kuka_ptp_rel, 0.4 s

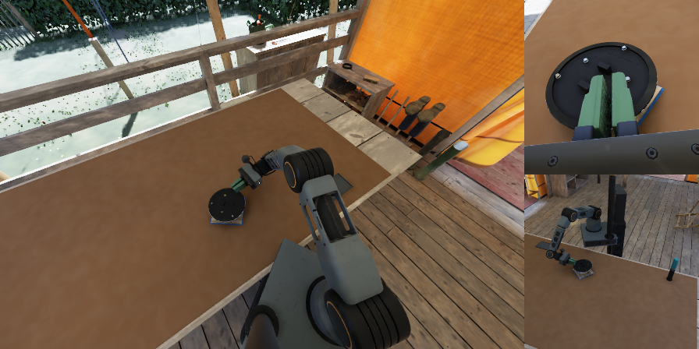R joints -43 65 77 67 93 35, 287 448 102, -87 45 -19, 46 89 0, 6. Torso joints 480. Base. Head 25 56. Camera 4 197 736, 51 24 -83, 42 -91 0

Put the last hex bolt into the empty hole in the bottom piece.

PTP_REL {A1 0.14, A2 0.40, A3 0.10, A4 0.36, A5 -0.08, A6 0.01}
GRIP(0.1)
